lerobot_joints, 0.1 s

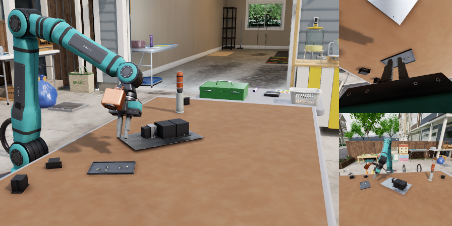R joints 12 2 113 -31 62 90, 634 -231 83, 1 -47 -88, 100 4 0, 14. Camera 1116 -1372 475, -25 94 -25, 97 26 0
{"j1.pos": 12.4, "j2.pos": 1.9, "j3.pos": 113.0, "j4.pos": -31.5, "j5.pos": 61.5, "j6.pos": 89.9, "grip.pos": 12}

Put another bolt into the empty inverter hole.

{"j1.pos": 12.4, "j2.pos": 5.1, "j3.pos": 109.7, "j4.pos": -33.6, "j5.pos": 67.4, "j6.pos": 100.3, "grip.pos": 12}
